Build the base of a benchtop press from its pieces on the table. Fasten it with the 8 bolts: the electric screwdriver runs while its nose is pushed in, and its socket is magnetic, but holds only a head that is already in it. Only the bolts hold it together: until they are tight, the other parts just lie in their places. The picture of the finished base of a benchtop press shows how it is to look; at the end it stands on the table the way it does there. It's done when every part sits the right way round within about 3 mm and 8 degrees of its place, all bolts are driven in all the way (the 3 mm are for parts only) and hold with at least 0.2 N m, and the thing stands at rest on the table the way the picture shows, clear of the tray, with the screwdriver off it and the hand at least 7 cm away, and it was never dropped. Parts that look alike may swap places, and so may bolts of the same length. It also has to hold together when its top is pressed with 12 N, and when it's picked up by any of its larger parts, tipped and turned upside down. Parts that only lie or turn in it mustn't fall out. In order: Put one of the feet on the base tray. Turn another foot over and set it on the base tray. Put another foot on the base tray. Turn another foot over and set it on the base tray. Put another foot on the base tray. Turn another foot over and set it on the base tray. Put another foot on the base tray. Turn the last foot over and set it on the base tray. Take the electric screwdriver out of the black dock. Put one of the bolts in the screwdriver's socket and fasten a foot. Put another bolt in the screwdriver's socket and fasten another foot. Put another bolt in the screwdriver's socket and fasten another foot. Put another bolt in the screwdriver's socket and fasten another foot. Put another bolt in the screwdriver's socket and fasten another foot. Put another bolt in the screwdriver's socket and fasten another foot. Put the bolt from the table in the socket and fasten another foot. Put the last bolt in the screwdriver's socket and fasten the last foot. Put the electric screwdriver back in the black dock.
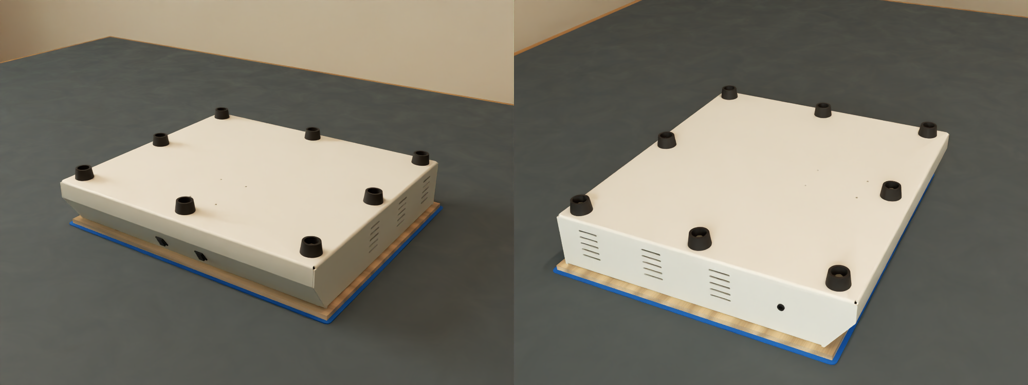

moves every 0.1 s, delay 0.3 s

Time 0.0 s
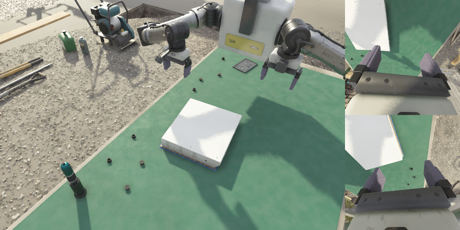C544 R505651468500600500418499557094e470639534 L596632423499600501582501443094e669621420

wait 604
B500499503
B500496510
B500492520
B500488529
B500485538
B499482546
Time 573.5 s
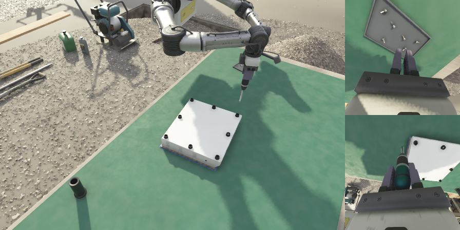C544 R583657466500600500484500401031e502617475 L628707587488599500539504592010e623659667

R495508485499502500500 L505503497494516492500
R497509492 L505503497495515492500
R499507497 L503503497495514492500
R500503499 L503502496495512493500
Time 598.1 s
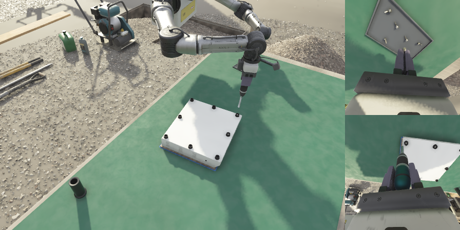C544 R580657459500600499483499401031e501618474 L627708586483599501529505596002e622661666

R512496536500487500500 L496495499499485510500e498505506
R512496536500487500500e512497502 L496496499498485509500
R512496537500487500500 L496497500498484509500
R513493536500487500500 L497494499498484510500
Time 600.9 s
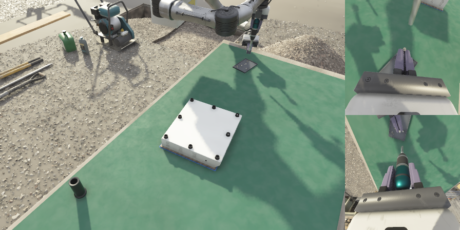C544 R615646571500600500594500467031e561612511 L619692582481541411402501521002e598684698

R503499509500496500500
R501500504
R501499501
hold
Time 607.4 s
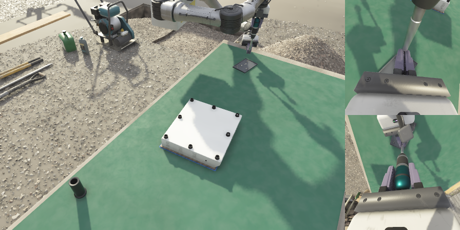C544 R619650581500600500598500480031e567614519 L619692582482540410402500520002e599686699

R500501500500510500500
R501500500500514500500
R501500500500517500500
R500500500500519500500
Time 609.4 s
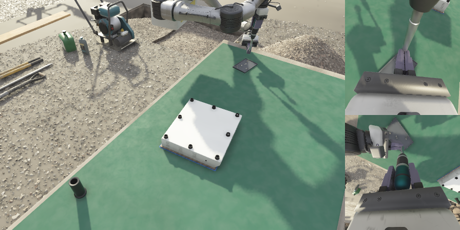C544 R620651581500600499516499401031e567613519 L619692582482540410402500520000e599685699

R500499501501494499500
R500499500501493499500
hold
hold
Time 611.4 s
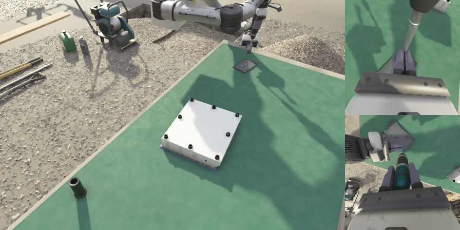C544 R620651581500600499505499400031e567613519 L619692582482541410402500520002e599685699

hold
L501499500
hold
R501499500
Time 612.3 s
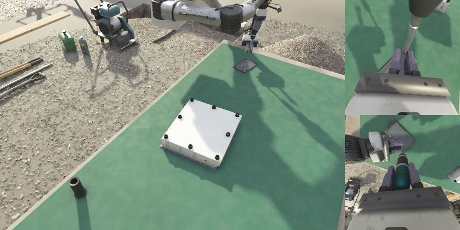C544 R620652581500600500503500400031e567614519 L619692582482540410402500520014e598686699

R500486500
R500486500
R500488500
R500492500
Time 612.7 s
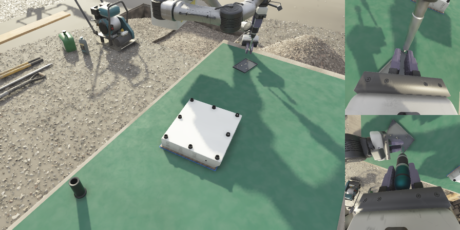C544 R620648581500600500503500400031e567612519 L619692582482540410402500520014e598686699

R500495500
R501497500
hold
hold
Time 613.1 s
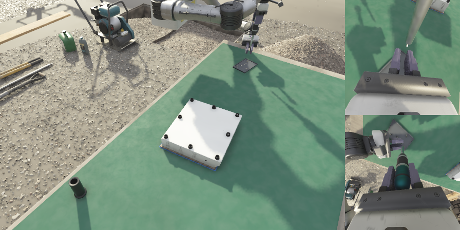C544 R619644581500600500503500400031e567610519 L619692582482540410402500520014e598686699

hold
hold
hold
hold
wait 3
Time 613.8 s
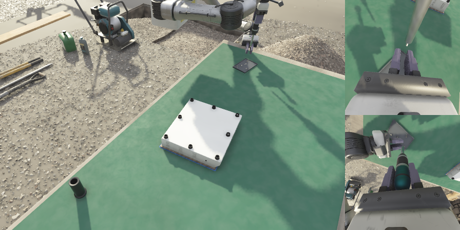C544 R620644581500600500503500400031e567610520 L619692582482540410402500520014e598686699

hold
hold
hold
hold
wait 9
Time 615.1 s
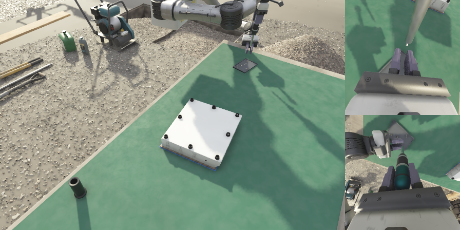C544 R620644581500600500503500400031e567610520 L619692582482540410402500520014e598686699

hold
hold
hold
hold
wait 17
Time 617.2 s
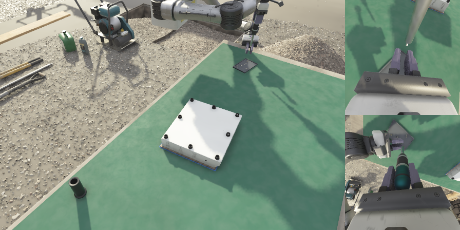C544 R620644581500600500503500400031e567610520 L619692582482540410402500520014e598686699

hold
hold
hold
hold
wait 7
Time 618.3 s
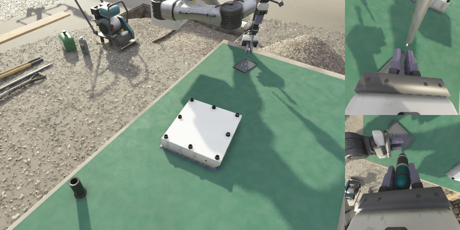C544 R620644581500600500503500400031e567610520 L619692582482540410402500520014e598686699

hold
hold
hold
hold
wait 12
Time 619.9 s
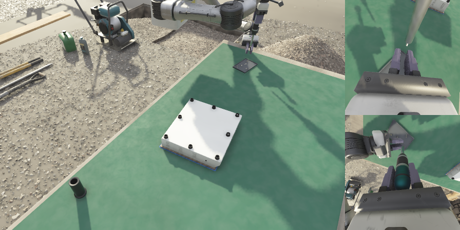C544 R620644581500600500503500400031e567610520 L619692582482540410402500520014e598686699

hold
hold
hold
hold
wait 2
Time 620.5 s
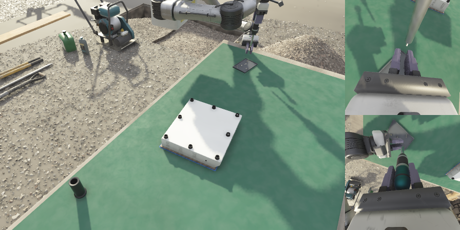C544 R620644581500600500503500400031e567610520 L619692582482540410402500520014e598686699

hold
hold
hold
hold
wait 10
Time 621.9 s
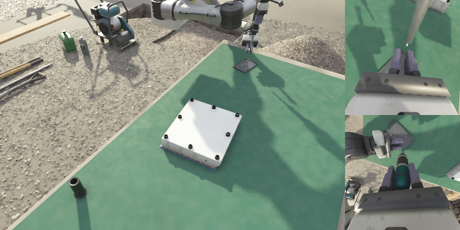C544 R620644581500600500503500400031e567610520 L619692582482540410402500520014e598686699

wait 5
R499498499 L500500501
R496496494499501500500 L501500507501500500500
R492494488500502500500 L503500514502500500503
R487497478500503500500 L504502517504501499500
R482501469500504500500e479500471 L504505515508502498497
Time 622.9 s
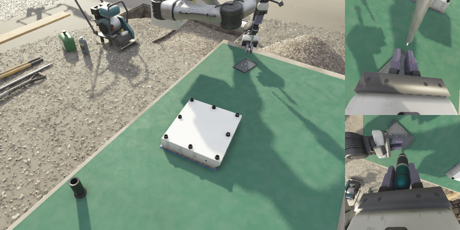C544 R619644581500600500502500400031e567610519 L619692582482540410402500520014e598686699

R478504462500505500500 L503507509512503497500
R475505457500506500500 L503508505514503496496
R474507456500506500500 L502508504515503496500
R474507457500506500500 L502507504516504495500
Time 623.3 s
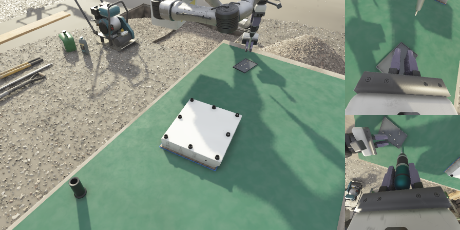C544 R613643570500600500497500400031e561609511 L621693589481549415402500522017e599682704

R474506457500505501500e462503470 L502508505516504495500
R474505456500505501500 L503508505516503495500
R474505456500506500500 L503507504515503495500
R473505456500506500500 L503507504515504495500
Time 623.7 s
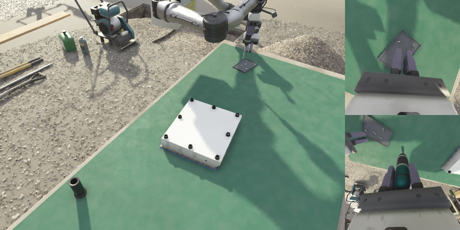C544 R602646551500600500488500401031e547612495 L622697591481568429404501527010e605677701

R473506457500506500500 L503508505516504495500
R473506458499506500500 L503507505516504494500
R473506458499506501500 L503507505515504494500
R473505457500506501500e456501488 L503507505515503494500
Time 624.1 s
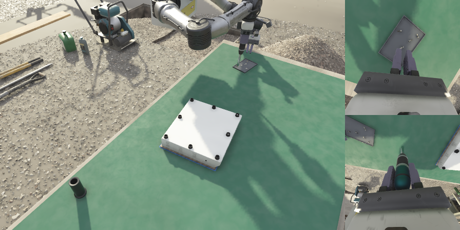C544 R590649531500600500480500402031e528615483 L623701593483584448405501532010e610673696

R473505456500506500500 L503506505515503494500
R473505457500505500500 L503506505515504493500
R473505457500505500500 L503507505515504493500
R473505457500506500500 L503506505514504493500
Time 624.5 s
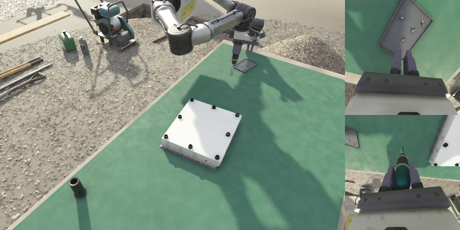C544 R579652512500600500471500404031e509616476 L624704596489595470407501537010e615670690

R473505456500506500500 L504505505514503493500
R474505457500506500500 L504505505515503493500
R474506457499506500500 L504505505515504493500
R475505458499506500500 L504505505514504492500
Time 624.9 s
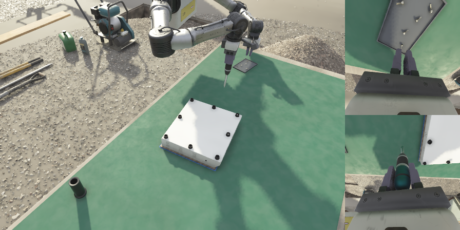C544 R567655493500600500463500407031e490618474 L626707598498600492410502543010e618667683

R479505464500505500500 L503505504511503493500e505495487
R483507472500504500500 L503503504509502495500
R490509483 L503502503507502496500
R496510492 L501501502505501497500
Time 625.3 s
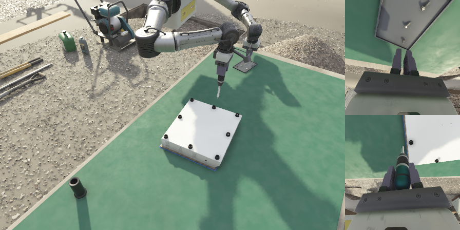C544 R556657474500600500455500411031e476618474 L627709600509599514412501548010e619665676

R499507498 L500501501
L500500500501500500500
hold
hold
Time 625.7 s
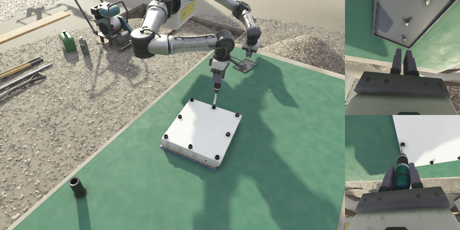C544 R553662467500600500452500412031e471620475 L628710602514596523413501550010e621664673

hold
hold
hold
hold
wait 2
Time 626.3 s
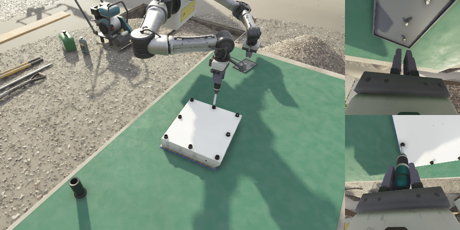C544 R552662468500600500452500412031e471620475 L628710602514596523413501550010e621664672

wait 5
R500500500e500496500
R500503499
R501504499
R500503500 L500501500
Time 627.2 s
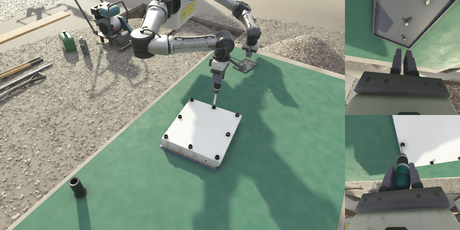C544 R552662468500600500452500412031e471620475 L628710602514596523413501550010e621664672

R500501500
R500501499
R500501499
R500501500
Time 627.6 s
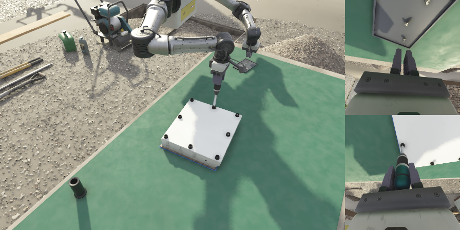C544 R553663468500600500452500412031e471619475 L628710602514596523413501550010e620663672

R500501500
R500502500
hold
hold
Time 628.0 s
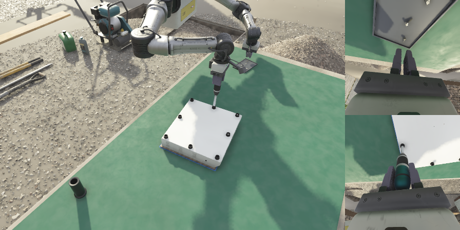C544 R553664467500600500452500412031e471619475 L628710602514596523413501550010e620663672

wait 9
R500500500
hold
R500500500
R501501500
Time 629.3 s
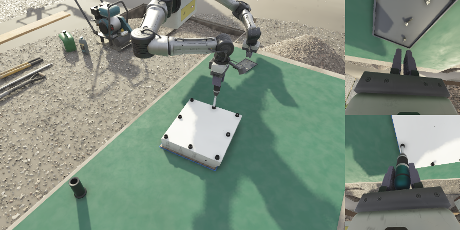C544 R553665467500600500452500412031e471619475 L628710602514596523413501550010e620663672

hold
R500500500
R500500500
R500501499
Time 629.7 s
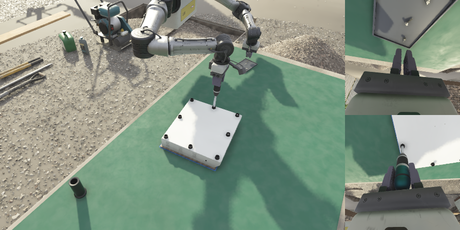C544 R553666468500600500452500412031e471620475 L628710602514596523413501550010e620663672

hold
hold
hold
hold
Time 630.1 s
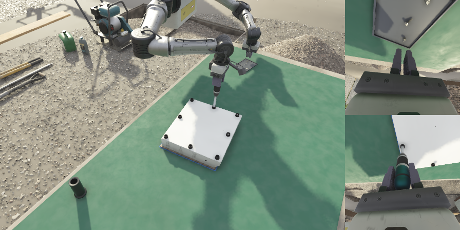C544 R553666467500600500452500412031e471620475 L628710602514596523413501550010e620663672

hold
hold
hold
hold
R500500500
hold
hold
hold
R500501500
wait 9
R500502500
R500503501
R500504501
R500505501
R500505501
